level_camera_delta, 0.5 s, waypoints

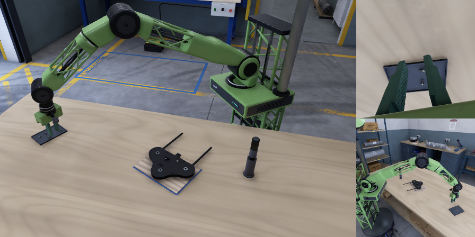R -599 866 1079, -5 100 3, -55 0 -83, 27. Base. Camera 923, 0 59 81, 100 0 0

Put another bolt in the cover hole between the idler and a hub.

R421526522501495503500 B500500500
